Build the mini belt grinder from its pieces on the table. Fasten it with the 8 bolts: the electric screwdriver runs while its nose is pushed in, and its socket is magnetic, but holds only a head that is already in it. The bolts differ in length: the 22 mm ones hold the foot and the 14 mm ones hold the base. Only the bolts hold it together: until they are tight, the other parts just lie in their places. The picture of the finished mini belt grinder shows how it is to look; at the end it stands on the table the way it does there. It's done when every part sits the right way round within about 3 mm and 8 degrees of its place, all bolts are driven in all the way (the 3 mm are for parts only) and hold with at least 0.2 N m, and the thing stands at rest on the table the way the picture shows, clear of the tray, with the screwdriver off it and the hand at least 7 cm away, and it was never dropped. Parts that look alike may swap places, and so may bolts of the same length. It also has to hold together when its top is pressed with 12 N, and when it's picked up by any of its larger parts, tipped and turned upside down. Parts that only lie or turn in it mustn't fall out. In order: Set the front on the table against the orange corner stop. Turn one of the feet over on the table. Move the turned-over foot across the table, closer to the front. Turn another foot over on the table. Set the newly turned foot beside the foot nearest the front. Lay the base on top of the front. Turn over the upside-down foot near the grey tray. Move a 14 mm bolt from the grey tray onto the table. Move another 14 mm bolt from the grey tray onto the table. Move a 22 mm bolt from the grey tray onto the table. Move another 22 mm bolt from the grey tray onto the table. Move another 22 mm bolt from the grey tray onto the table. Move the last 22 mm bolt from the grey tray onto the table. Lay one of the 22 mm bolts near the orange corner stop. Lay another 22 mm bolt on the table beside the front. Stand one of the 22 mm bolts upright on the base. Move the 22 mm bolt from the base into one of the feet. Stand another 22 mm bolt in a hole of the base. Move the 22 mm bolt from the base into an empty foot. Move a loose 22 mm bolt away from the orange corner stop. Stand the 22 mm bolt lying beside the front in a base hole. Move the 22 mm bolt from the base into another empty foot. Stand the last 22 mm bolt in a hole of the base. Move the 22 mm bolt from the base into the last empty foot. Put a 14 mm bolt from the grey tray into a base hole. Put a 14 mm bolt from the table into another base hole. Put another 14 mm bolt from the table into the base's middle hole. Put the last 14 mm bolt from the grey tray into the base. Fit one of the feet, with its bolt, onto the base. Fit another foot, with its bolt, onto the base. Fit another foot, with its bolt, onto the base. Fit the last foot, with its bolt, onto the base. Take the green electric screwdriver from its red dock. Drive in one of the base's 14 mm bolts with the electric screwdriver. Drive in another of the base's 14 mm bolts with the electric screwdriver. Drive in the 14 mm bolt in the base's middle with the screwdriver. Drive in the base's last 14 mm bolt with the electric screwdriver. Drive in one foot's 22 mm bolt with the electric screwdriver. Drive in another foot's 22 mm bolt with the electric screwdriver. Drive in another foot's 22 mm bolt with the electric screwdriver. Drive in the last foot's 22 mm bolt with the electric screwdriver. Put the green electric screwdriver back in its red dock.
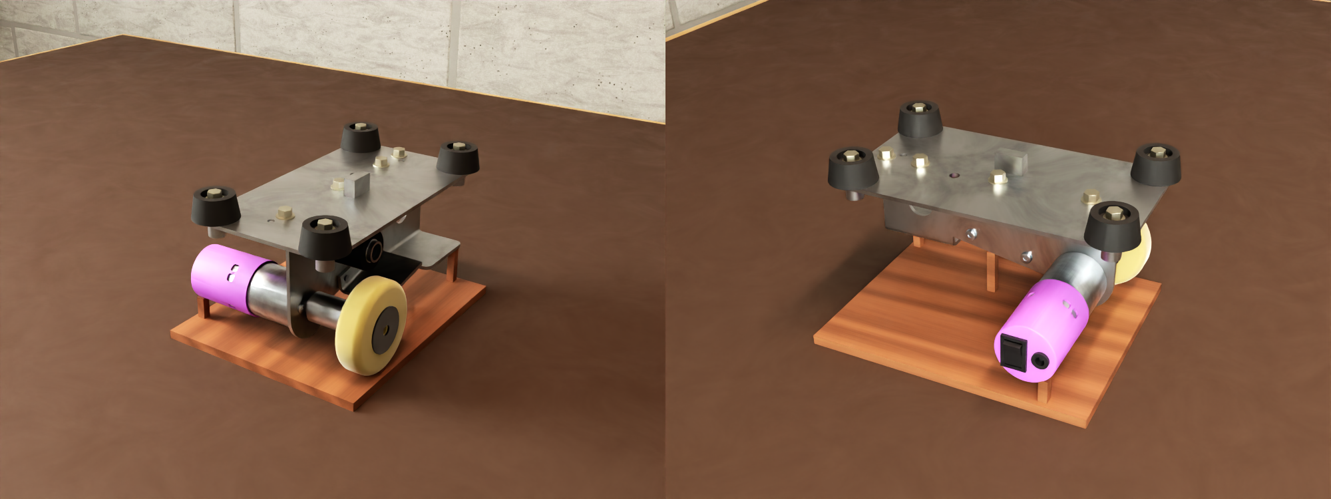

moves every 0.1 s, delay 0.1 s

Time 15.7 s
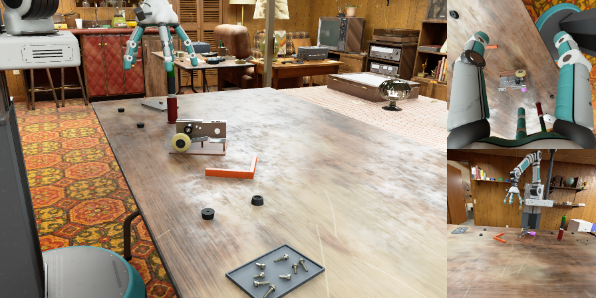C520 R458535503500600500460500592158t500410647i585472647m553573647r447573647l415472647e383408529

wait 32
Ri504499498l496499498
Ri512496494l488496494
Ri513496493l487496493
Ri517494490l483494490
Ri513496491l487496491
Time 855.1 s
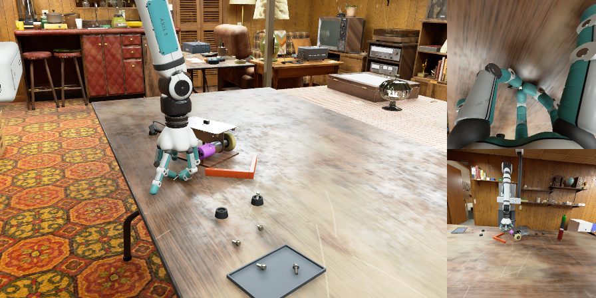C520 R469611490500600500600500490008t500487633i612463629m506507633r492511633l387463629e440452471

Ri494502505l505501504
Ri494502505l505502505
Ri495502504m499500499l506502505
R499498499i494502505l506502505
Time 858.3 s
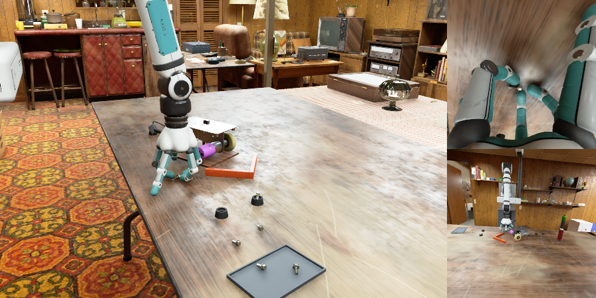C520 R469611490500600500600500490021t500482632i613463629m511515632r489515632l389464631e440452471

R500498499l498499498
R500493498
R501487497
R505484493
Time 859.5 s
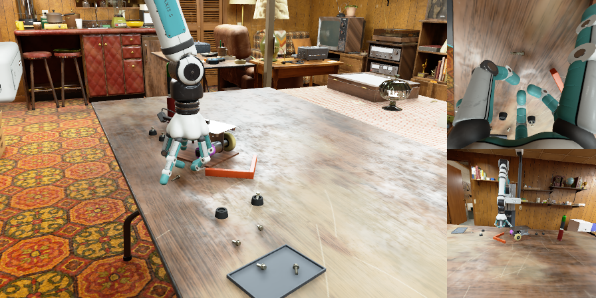C520 R477599481500600500600500491021t500482632i613463629m511515632r489515632l387463629e439444461

hold
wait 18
R497502502500502500500
R494505506500504500500
R491508511500507500500
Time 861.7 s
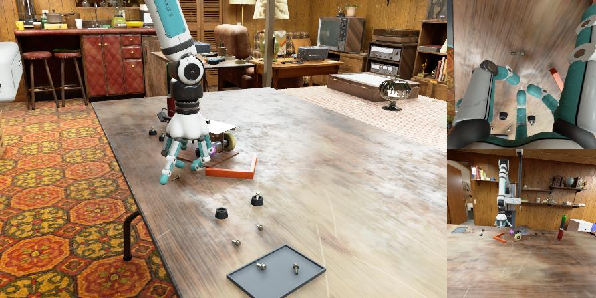C520 R477600481500600500599500489021t500482632i613463629m511515632r489515632l387463629e439444462

R489510515501510500500
R488513515501511500500
R489513513500510500500
R492513509500507500500
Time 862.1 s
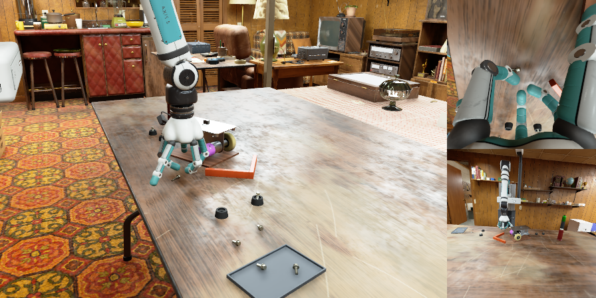C520 R473604487500600500597500476021t500482632i613463629m511515632r489515632l387463629e439447467

R496512504
R499509500
R499506499
R499503499
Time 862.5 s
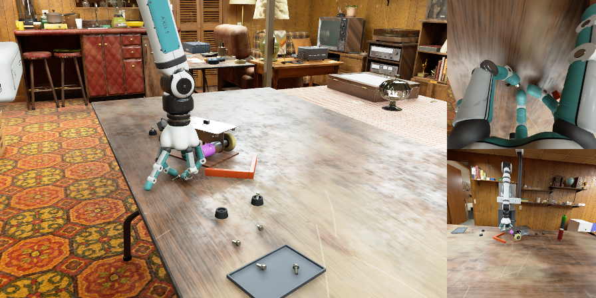C520 R471610490500600500595500470021t500482632i613463629m511515632r489515632l387463629e440452470

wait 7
R500500499
Rt500502500m499498500r501499500
Rt500505500m497496500r503496500
hold
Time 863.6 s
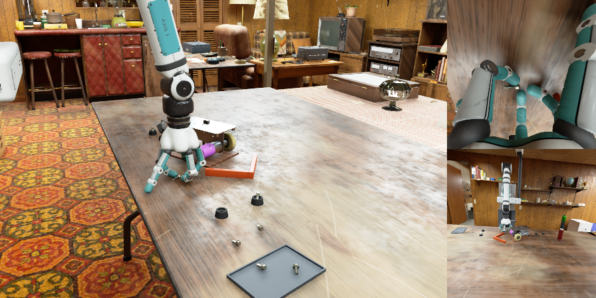C520 R471611490500600500596500470020t500482632i613463629m510514632r489515632l387463629e441453470

Rt500505500m497496500r503496500
Rt500505500m497496500r503496500
Rt500505500m497496500r503496500
Rt500503500m497496500r501498500
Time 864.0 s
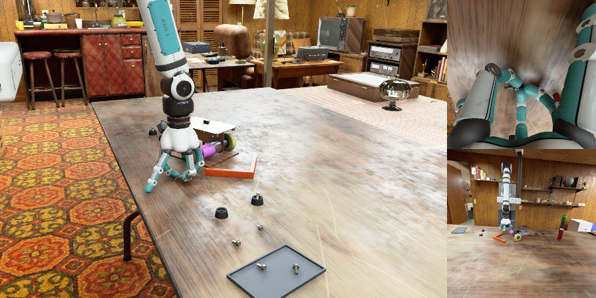C520 R471611490500600500596500470008t500488632i613463629m507510632r492510632l387463629e441453470

R499500499500501500500t500499500m497496500r500501500
Rm496495501
Rt500502499i499501501m499500499r502498499l501500501
R499500498t500504498i496501503m499500498r503497498l504501503
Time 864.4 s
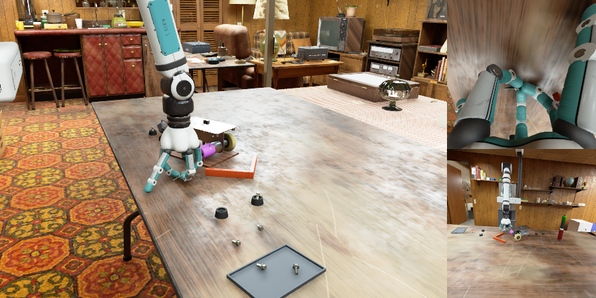C520 R471611490500600500595500470005t500489633i613463629m505505633r492510633l387463629e440452470

Ri494502505l505502505
Ri494502505l505502505
Ri495502504l506502505
Ri495502504l503501503
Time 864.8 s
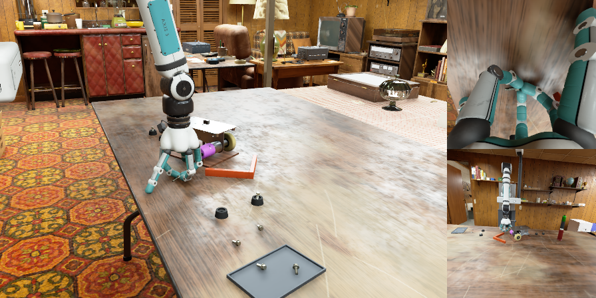C520 R471611490500600500595500470003t500491632i609464632m505505632r493510633l391465633e441452470

Ri494502504l503501502
Rl503501502
R500499499
Ri496501503l506502504
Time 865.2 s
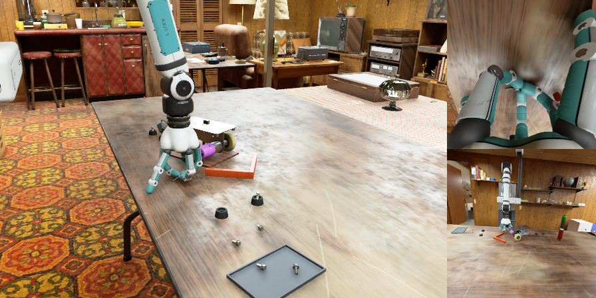C520 R471611490500600501595500470003t500491632i608465633m505505632r493510633l393465634e441452470

Ri498500502r502497498l504501503
R499500499t500501500i500500501m499500500r501499499l501500501
Rt500499500i500500499m500501500r500501500l499500499
Ri501500499
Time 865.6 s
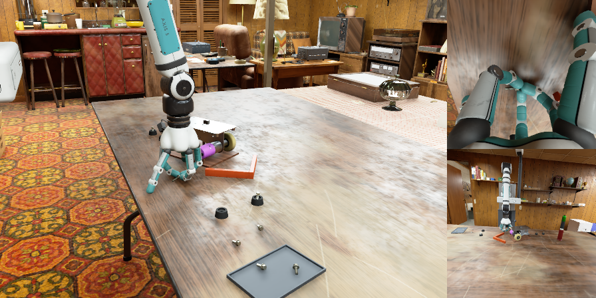C520 R471610490500600500595500470003t500491632i607465634m505505632r493510633l394466635e440452470

Rt500499500i499500500m501501500r500501500
Rt500499500m501501500r499501500
Rt500497500i499500501m502502500r498502500l501500501
Rt500494500i501500500m504506500r497504500l498499499
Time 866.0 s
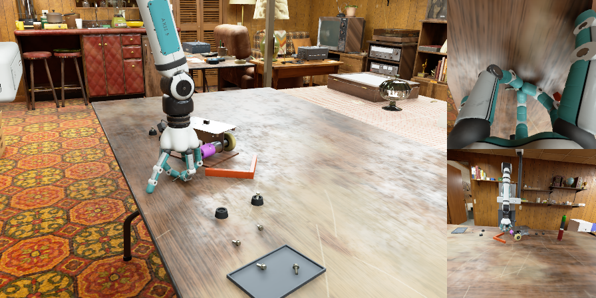C520 R471610490500600500595500470006t500490632i608465633m506506632r492512634l394466634e440452470

Rt500493500m504508500r497504499l496498497
Ri504499497r498502499l494498495
Rm502504501
Rr500499500
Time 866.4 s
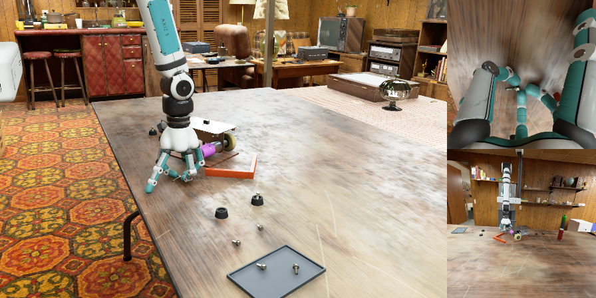C520 R471611490500600500595500470019t500483632i610465632m510513632r489515633l390464632e440452470

Ri502499498
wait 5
R500498499
R500493499
R500487497
